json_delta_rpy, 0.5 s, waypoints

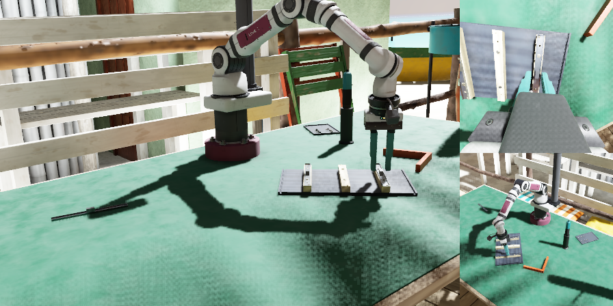R 484 82 47, -10 11 -99, 72 69 1, 22. Camera 1165 -850 396, -78 56 -26, 60 80 -5

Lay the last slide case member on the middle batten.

{"arm": {"position": {"x": -40.8, "y": -77.1, "z": 28.5}, "rotation": {"roll": -1.6, "pitch": 3.0, "yaw": -6.2}, "grip": 0.33}}
